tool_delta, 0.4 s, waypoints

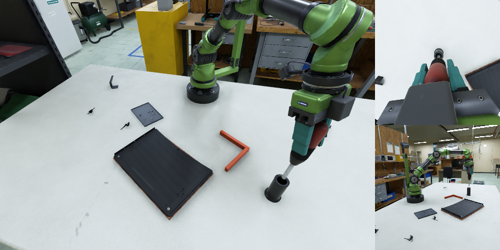R 248 297 251, 11 97 -22, -88 -1 -47, 41. Camera 542, -2 69 73, 100 2 0

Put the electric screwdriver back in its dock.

R494499522501501499490
